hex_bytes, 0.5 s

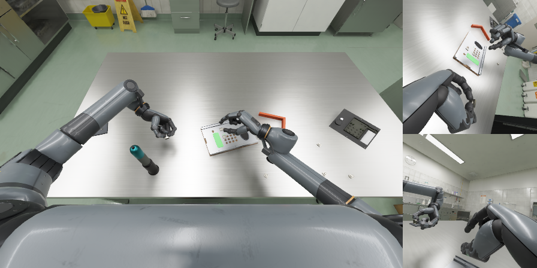R 97 520 342, -78 60 16, -35 -63 69, 10, tips 17 28 123, 25 65 125, 6 44 75, -13 40 67. L -141 540 294, 32 29 -90, -71 -56 -43, 0, tips 17 -36 107, 25 -56 109, 6 -45 64, -14 -42 56. Base. Head 0 60. Camera 649, 0 87 50, 100 0 0

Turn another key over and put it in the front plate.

88185B7846168639E3E428008008008008008008008008008008008009B166C7C5808B495F6FFF800800800800800800800800800800800800800800800800800
